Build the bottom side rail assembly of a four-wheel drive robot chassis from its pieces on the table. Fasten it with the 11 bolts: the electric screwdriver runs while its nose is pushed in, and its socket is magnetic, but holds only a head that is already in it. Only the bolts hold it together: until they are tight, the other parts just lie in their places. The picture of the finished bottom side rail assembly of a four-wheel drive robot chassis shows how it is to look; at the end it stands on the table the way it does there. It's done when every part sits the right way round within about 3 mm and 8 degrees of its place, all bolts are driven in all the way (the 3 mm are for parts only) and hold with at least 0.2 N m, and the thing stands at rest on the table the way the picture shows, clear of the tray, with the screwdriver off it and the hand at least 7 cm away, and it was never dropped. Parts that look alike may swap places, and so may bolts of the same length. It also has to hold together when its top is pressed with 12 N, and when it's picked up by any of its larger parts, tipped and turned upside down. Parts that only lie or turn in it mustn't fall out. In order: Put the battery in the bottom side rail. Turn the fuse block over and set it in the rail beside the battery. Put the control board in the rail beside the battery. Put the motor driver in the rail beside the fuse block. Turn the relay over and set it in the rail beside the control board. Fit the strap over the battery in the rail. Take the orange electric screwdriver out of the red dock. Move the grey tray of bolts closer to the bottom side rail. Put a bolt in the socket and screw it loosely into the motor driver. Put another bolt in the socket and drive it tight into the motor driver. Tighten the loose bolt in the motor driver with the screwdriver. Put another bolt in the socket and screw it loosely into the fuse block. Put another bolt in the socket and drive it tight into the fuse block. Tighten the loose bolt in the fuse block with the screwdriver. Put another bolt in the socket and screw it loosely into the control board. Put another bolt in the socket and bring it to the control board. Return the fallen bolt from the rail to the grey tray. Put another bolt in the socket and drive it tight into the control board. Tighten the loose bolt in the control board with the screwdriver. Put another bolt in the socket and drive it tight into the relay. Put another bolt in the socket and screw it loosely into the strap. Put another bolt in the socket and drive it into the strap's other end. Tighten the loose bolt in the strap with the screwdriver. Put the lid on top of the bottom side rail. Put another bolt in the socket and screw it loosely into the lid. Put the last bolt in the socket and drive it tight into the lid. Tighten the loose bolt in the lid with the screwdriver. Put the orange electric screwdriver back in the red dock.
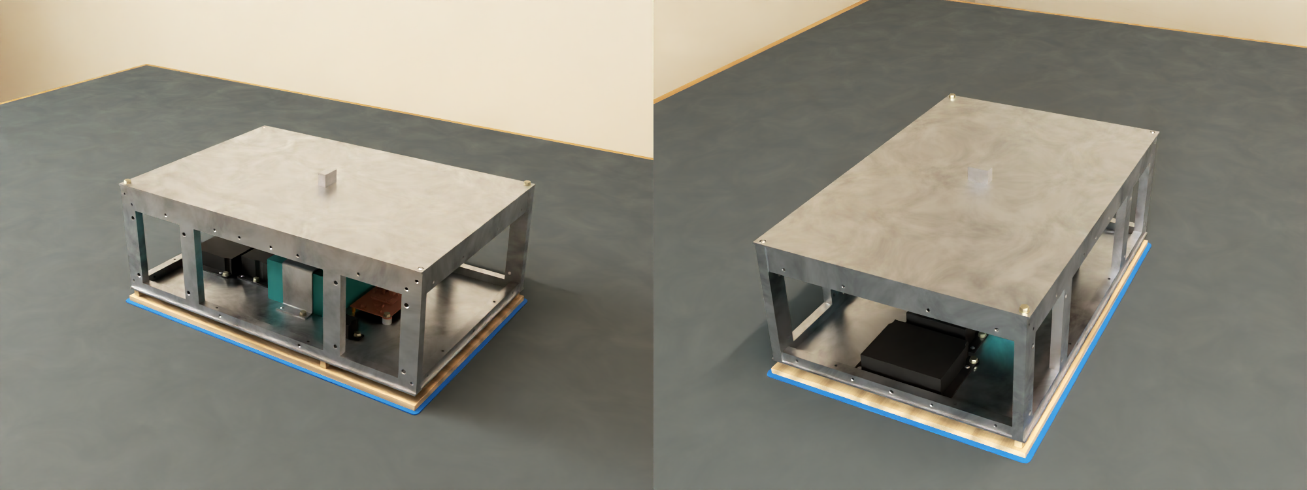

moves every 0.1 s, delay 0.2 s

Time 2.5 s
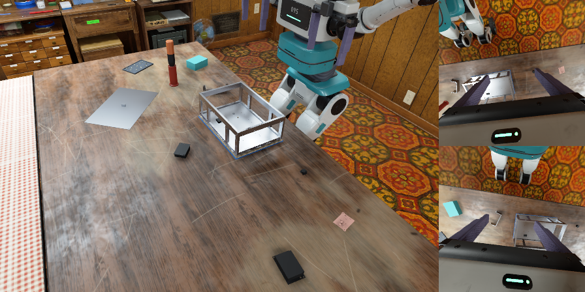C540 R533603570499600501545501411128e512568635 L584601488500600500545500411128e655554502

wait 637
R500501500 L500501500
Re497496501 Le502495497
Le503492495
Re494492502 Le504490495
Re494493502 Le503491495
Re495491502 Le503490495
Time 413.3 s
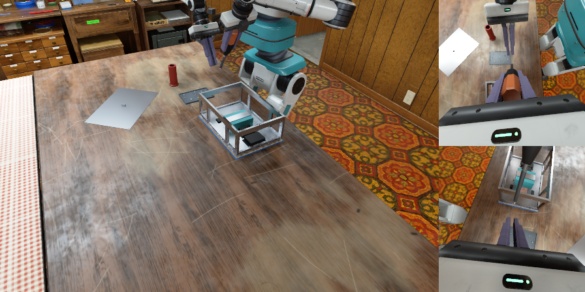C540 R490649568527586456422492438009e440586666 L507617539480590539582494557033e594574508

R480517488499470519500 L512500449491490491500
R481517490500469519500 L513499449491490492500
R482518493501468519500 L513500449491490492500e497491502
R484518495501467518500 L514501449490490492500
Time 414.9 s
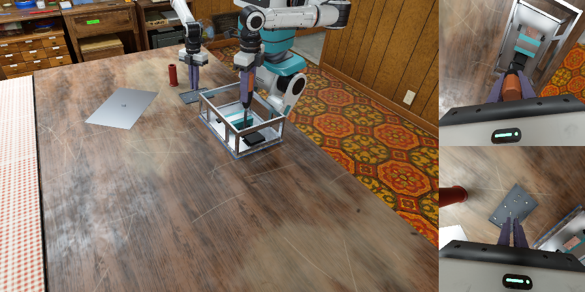C540 R468677567496600493587500451009e449589641 L521639480501600499552500586034e591574508

R501501501501499500500
hold
hold
hold
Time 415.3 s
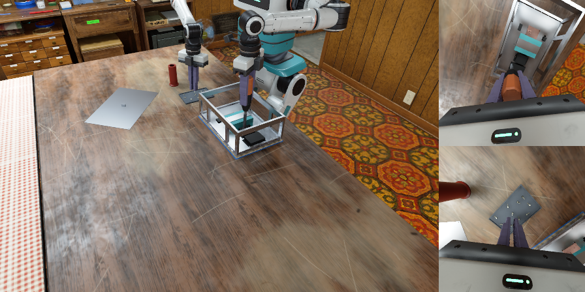C540 R468678567495600494589501454009e449588640 L521640480500600500552500586034e591576508

hold
hold
R500500501
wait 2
R500500500
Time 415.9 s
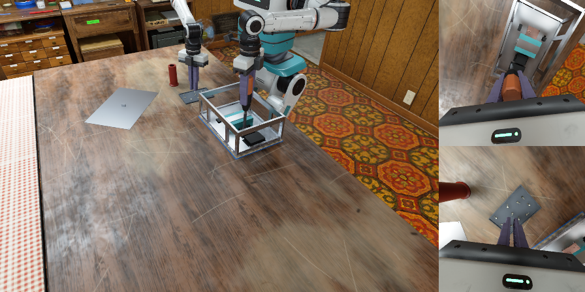C540 R468678568496600494589501454009e449588640 L521640480500600499552500586034e591576508

hold
hold
hold
hold
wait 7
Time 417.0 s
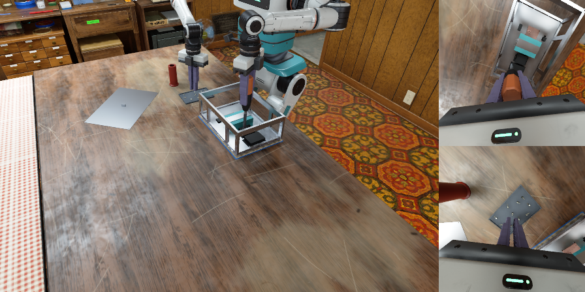C540 R468678568496600494589501454009e449588640 L521640480500600499552500586034e591576508

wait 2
L500500500
L499504499
L498509499
L497515499
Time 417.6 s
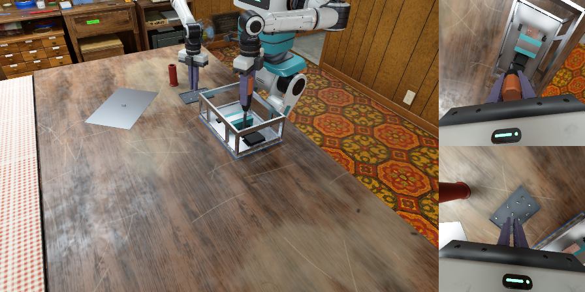C540 R468678568496600494589501454009e449588640 L521640480500600499552500586034e591576508

L498517499
L499514499
L500509500
hold
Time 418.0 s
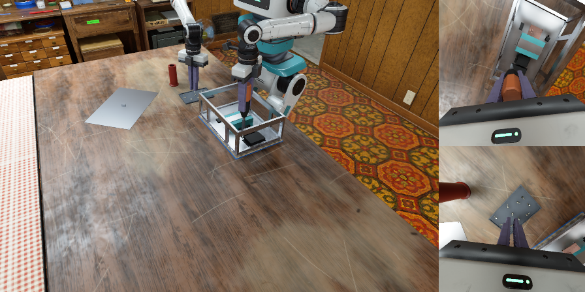C540 R468678568496600494589501454009e449588640 L520648480501600500552500586034e590579507

L501500501
hold
hold
hold
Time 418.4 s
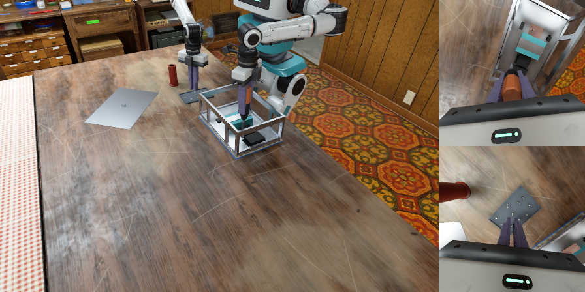C540 R468678568496600494589501454009e449588640 L520649480500600499552500586034e590579507

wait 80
R500501500 L501499500
R500502500 L501500500
R500504500 L501501500
R500507500 L500502501
R500510500500501500500
R499511500
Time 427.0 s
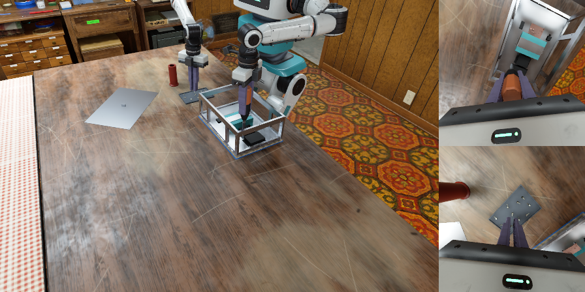C540 R468679568496600494589501454009e449589640 L520650480500600499552500586034e591580507

R499510500
R500508500 L499498500
R500505499 L500499499
R499504499
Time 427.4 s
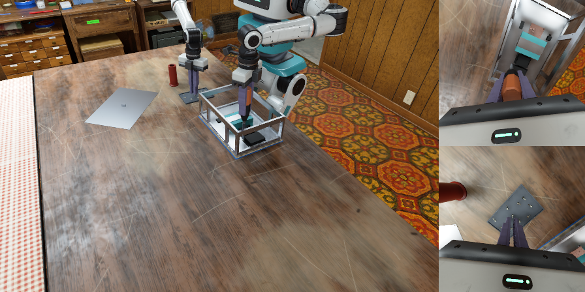C540 R468684568496600494588501453009e450592639 L520650480500600499552500586034e591580507

R500503500 L501499500
R500503500
R500503500 L501499501
R500503500 L500499501
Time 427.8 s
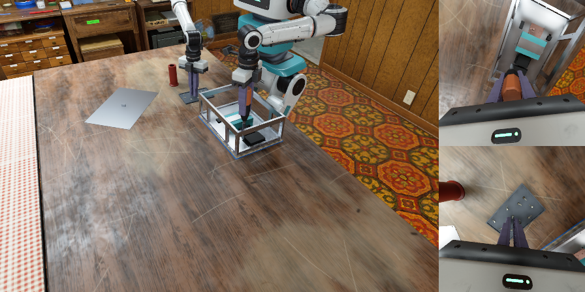C540 R468685567495600494588501453009e450593639 L520650480500600500552500586034e591580507

R500503500
R500503500 L499499500
R500502500 L499500500
R500501500 L500501500
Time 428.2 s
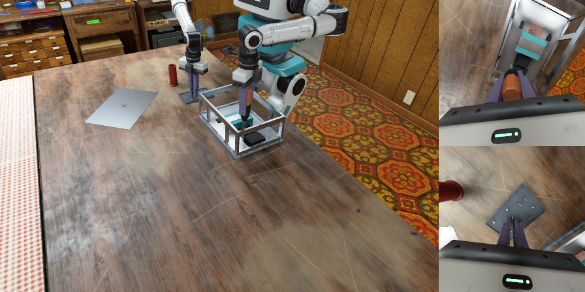C540 R468687567496600494588501453009e450593639 L521650480500600499552500586034e591580507

L500500500
hold
hold
hold
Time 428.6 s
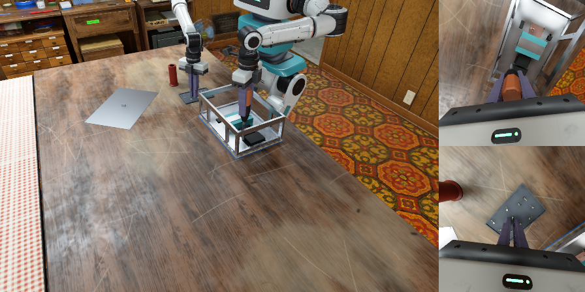C540 R468687567496600494588501453009e450594639 L520651480500600499552500586034e591580507

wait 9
L500499500
L500501500
L500503500
L500504500
L500505500
hold
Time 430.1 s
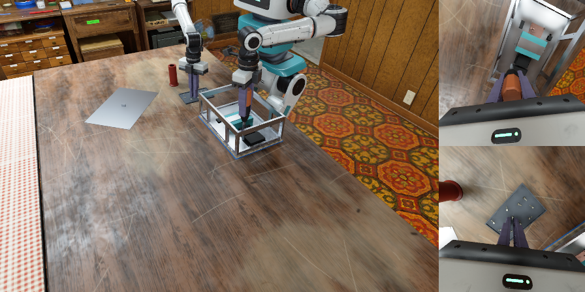C540 R468687567495600494588501453009e450594639 L520652480500600500552500586034e591580507

hold
hold
hold
hold
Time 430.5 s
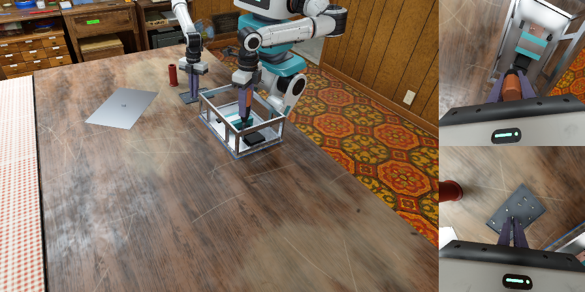C540 R468687567495600494588501453009e450594639 L520652480501600500552500586034e590581507

hold
hold
hold
hold
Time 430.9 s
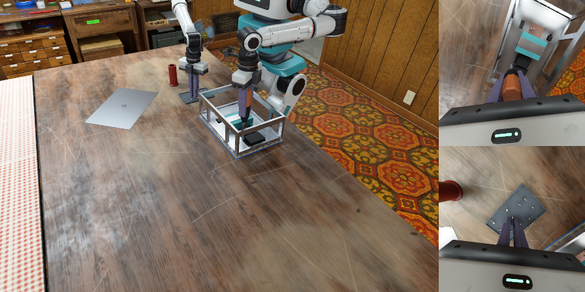C540 R468687567495600494588501453009e450594639 L520652480501600500552500586034e590581507

hold
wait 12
R500502500500500500491 L500502500
L500499500
L500495500
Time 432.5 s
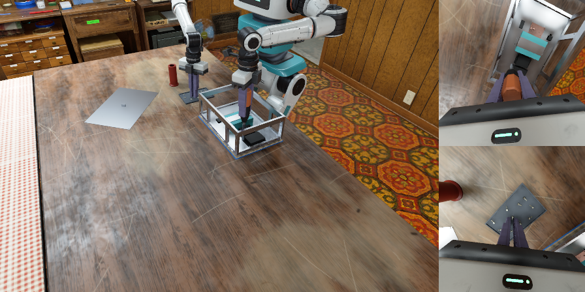C540 R468687567495600494588501453009e450594639 L520652480501600499552500586034e590581507

L500491500
L499484500
L499479500
L500478500
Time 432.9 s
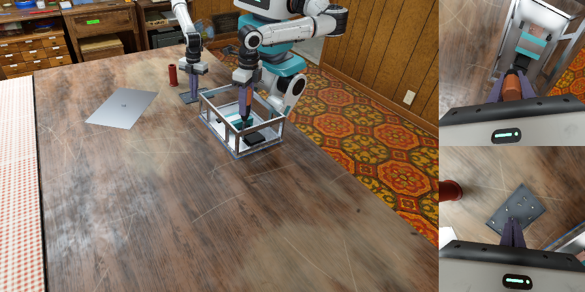C540 R468687567496600494588501453002e450594639 L520650480500600499552500586034e591580507

L500482500
L501487500
hold
hold
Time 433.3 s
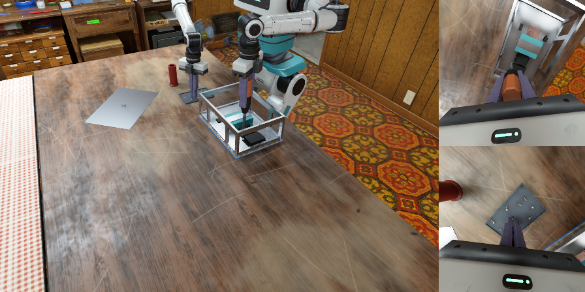C540 R468687567496600494588501453002e450594639 L521641480500600499552500586034e591577507

hold
hold
hold
hold
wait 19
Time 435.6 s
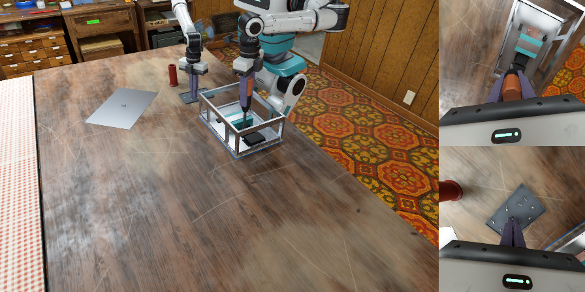C540 R468687567496600494588501453002e450594639 L521641480500600499552500586034e591577507

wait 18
R500498500 L499495500
R500494500 L499491500
R500484499499502500500 L499481501
R502475497498504499500 L500471502
R504474493496515496500 L498463507501499501500
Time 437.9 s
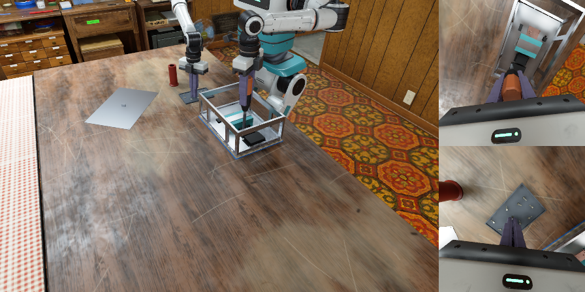C540 R468685567495600494588501453002e450592639 L520639480500600499552500586034e590576508

R506478489493529491500 L496459513503500501500e497483503
R508480487491537487500 L494467525506500502500
R510482489491540485500 L491479539508500504500
R513483492492540484500 L491489547510500505500
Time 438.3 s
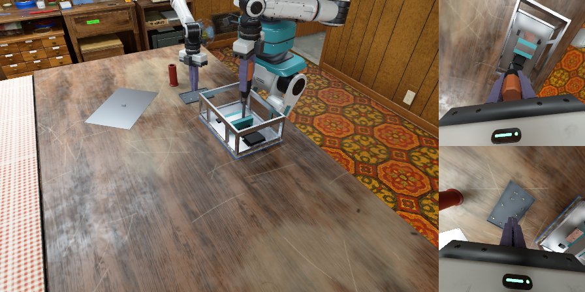C540 R470675563501599486569489429002e447588643 L519623484499600503551498586034e590570509

R514482494493539483500 L490492550511500505500
R516482498494538480500 L489494550511500505500
R517482501496538478500 L489494550511500506500e506502500
R519481503497537477500e492501524 L489493550512500506500
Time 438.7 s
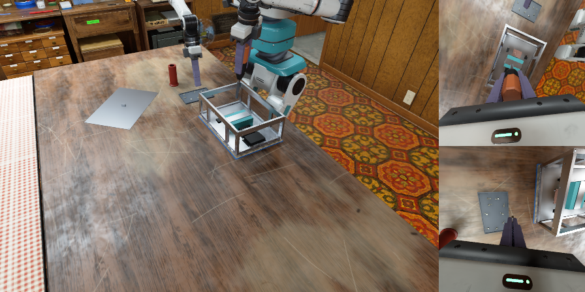C540 R475667560512595471513469406002e443590652 L515618504492598517552490585034e593571508

R521481506498536476500 L489492549512500505500
R523481509499535474500 L489492549511500505500e503502500
R525480512500534472500 L489492549511500506500
R524482514501529474500 L491494544510500505500
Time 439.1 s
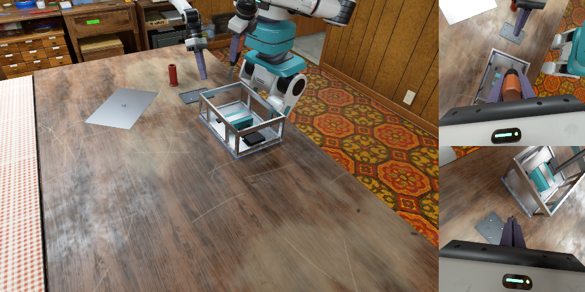C540 R484659562524587456451472418002e440591663 L510616526484593532553480583034e594572508

R521485513501524478500 L492495538509500504500
R515490510501517484500 L493496528507500503500
R509493507501510489500 L496498518505500502500
R505497504501505494500 L498499509
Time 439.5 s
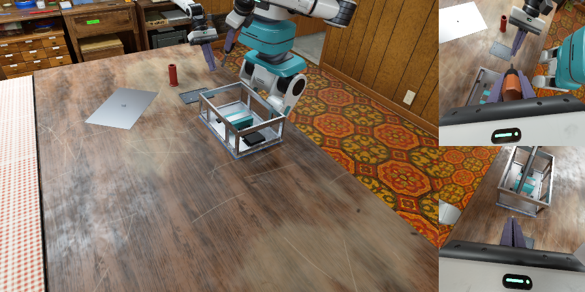C540 R493651567532577445416496446002e439594673 L507614544478587544554473580034e594574508

L499499502501500501500
hold
hold
hold
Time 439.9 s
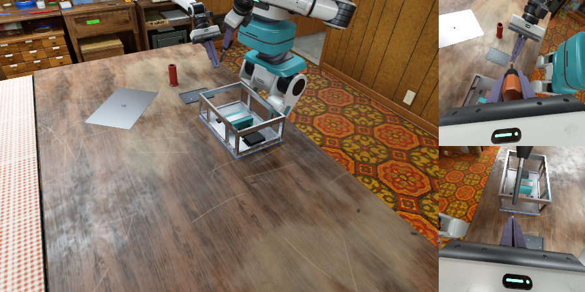C540 R495650569534575443413503452002e439594675 L506613547477585547555472579034e595574508

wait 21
L500499501500501501500
L500501502499504503500
L499504503498509505500
L497507504496515508500e497501499
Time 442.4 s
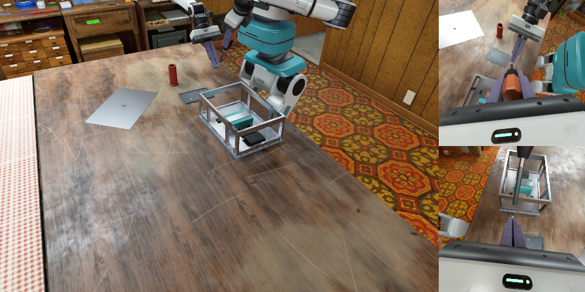C540 R495650569534575443413503451002e439594675 L506614547477585547556472578034e595574508

L496508505495520511500
L496508506494521512500
L496508506495518510500
L497505504496513507500
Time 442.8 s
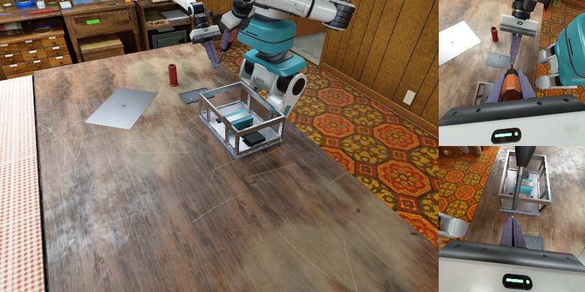C540 R495650569534575443413503451002e439594675 L504617549476585548576486563034e593576507

R500498500 L499502503498507504500
hold
hold
L500499499500500500500
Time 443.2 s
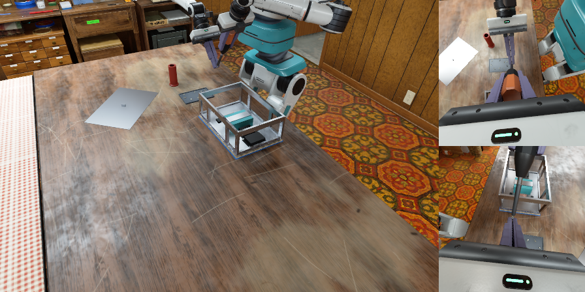C540 R495650569534575443413503451002e439593675 L503619551476585547586496550034e592578507

hold
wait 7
L501499501
L501500502
L500501502501496498500
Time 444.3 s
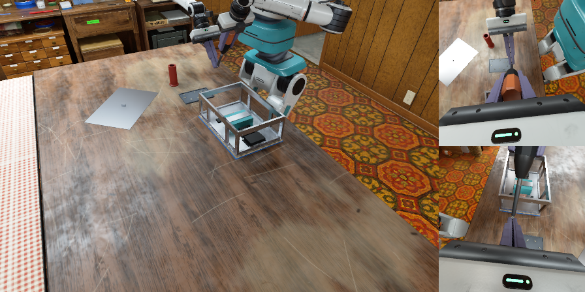C540 R495650569534575443413503451002e439593675 L503619551476585547587496550034e592578507

L498501501503489494500
R500500500 L499500500502496498500
L500500500496516509500
L501500500496515508500
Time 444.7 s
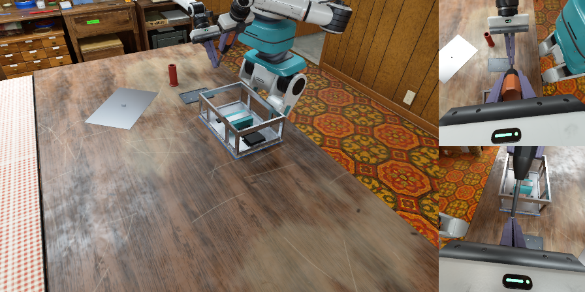C540 R495650569534575443413503451002e439593675 L503620552476585547582492556034e592577507

L502499501502491495500
hold
L501498502497509505500e499498500
L499498501497513507500
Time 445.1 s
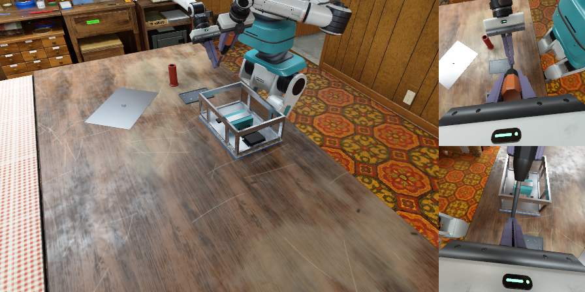C540 R495650569535575443413503451002e439593675 L503620552476585547586496551034e592578507

L499498501503491494500
L499499500504488492500
L500499500498510505500
L501499500498512507500
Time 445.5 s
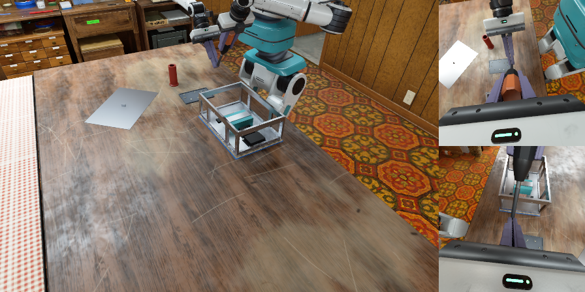C540 R495650569534575443413503451002e439593675 L503620552476585547585495552034e592578507

L501499500504490494500
L501499500509470483500e502493501
L501499500511462479500
L501499500508473485500
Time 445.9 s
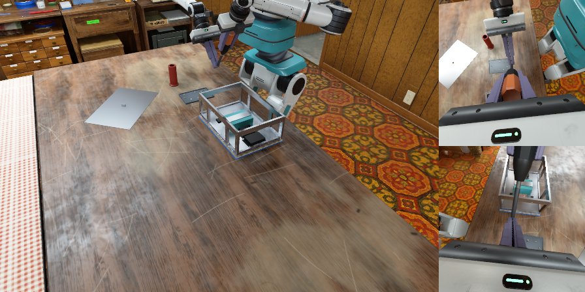C540 R495650569534575443413503451002e439593675 L503620552477585547581490557034e592577507

L500499499502494496500
L500499499499506503500
hold
L501499500499502501500
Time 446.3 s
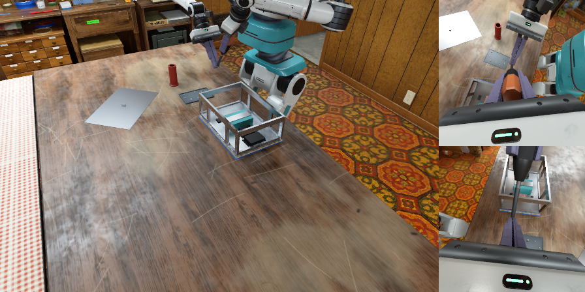C540 R495650569534575443413503451002e439593675 L503620552476585547559474576034e593576507

hold
hold
L500499500
hold
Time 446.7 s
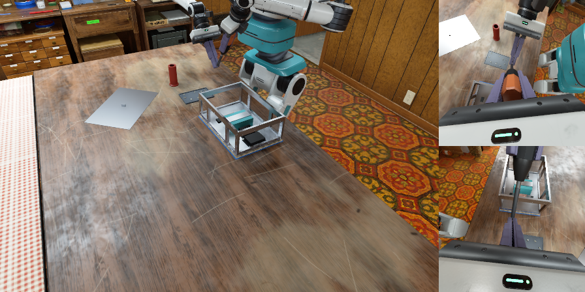C540 R495650569534575443413503451002e439593675 L503620552476585547563476574034e593577507

hold
hold
hold
hold
R500500501500500500514
R500501500500500500508
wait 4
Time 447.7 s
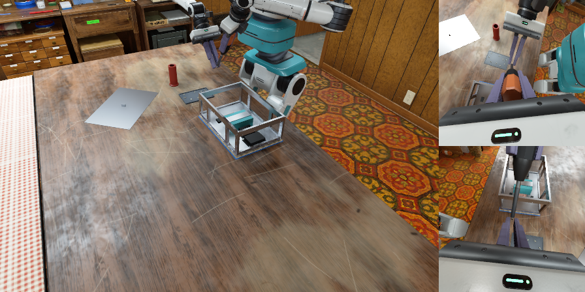C540 R495650568534575443413503451010e439593675 L503620552477585547563476574034e592576507

hold
hold
hold
hold
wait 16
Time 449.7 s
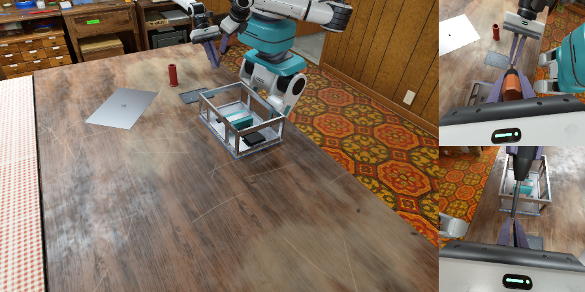C540 R495650569534575443413503451010e439593675 L503620552477585547563476574034e592576507

hold
hold
hold
hold
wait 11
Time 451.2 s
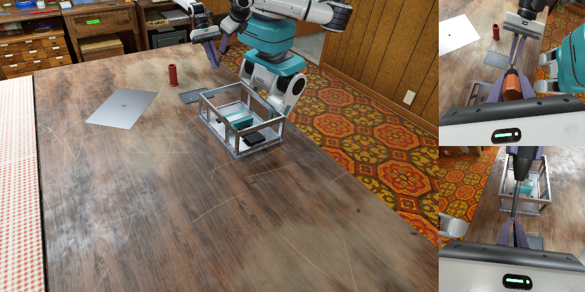C540 R495650569534575443413503451010e439593675 L503620552477585547563476574034e592576507

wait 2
R500499501 L501497499
R499498502 L502493498
R498496503 L505490492499499500500
R496494505501500500500 L511492482497499498500
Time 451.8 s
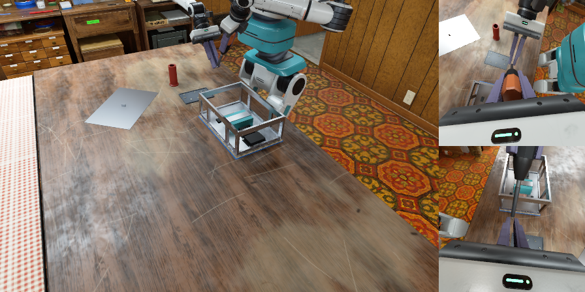C540 R495650569534575443413503451010e439593675 L504619551477585547563476574034e593576507

R493496504503501500500 L516495471494499496500
R489503498507503500500 L520498463492499495500e511493502
R485510492511505501500 L523500457490498494500
R483515489513507502500 L525501454490498494500
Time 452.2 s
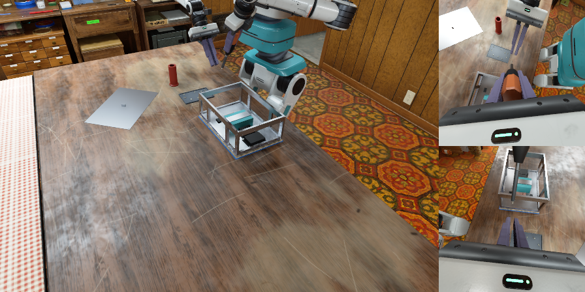C540 R492649570534577445412505453010e439592676 L509617542479589541561479576034e595575508

R482518488515508502500 L525502454489498494500
R482522489517509503500 L525502455489498494500
R481524490518511504500 L525501455489498494500
R481525492519512505500 L525500454489498494500e509496502
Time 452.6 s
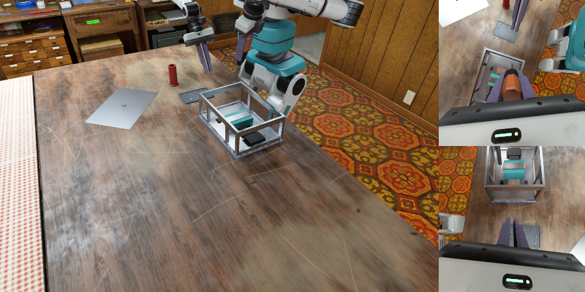C540 R485656565527587459408512464010e440590665 L519618522487595527557486581034e601574508

R482526496519513506500 L525500454489498494500
R485524500518513507500 L526500454489497494500
R488522504517512507500 L524504457490498495500
R491519506515511507500 L519513466491499496500
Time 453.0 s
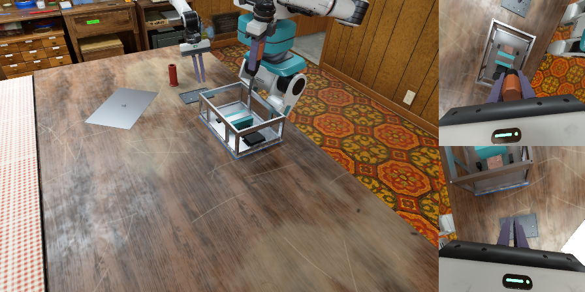C540 R477667563515597482402513485010e445589648 L530619502494599511554494584034e605573509

R494517506512509506500 L513523477494499497500
R495514506509507505500 L507530490497499498500
R497511506506505504500 L504534498
R499506504504503503500 L502536500
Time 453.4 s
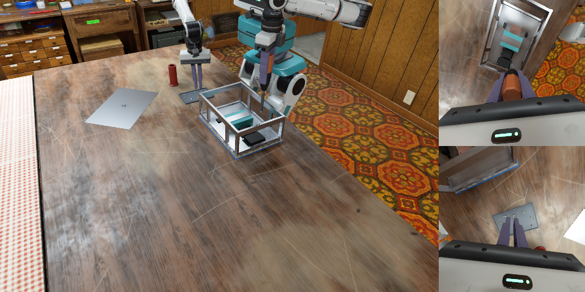C540 R473676565504600503400504503010e453590634 L538628489500600500551500586034e609576509

R499503503503502502500 L500535500e505507501
R500502501e502498497 L499532501
L499524501
L500516501
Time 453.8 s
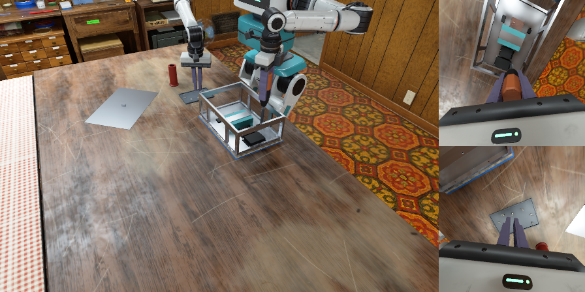C540 R473678567502600508400501507010e454591632 L538643489500600500551500586034e611579510

L500509500
hold
L499500500
hold
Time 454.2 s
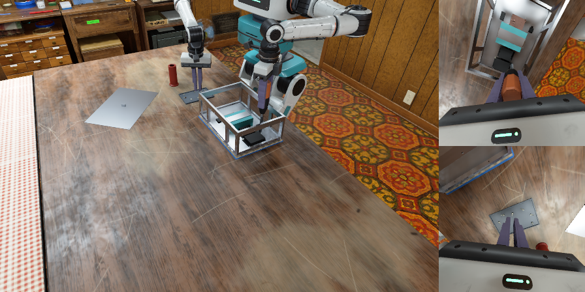C540 R473678566501600508400501507010e455590632 L538649489500600500551500586034e611581509

hold
L500498500
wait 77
R500501500 L499499500
R500503500 L498500500
R500506501
R500508501 L499501501
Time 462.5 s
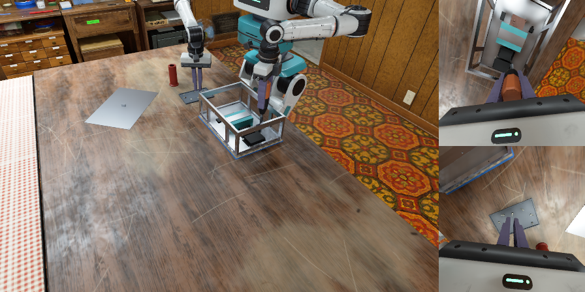C540 R473678566502600508400501507010e455590632 L538649489500600500551500586034e610582509

R500510501
R501511501
R501510501499500500500 L499499501
R500508501
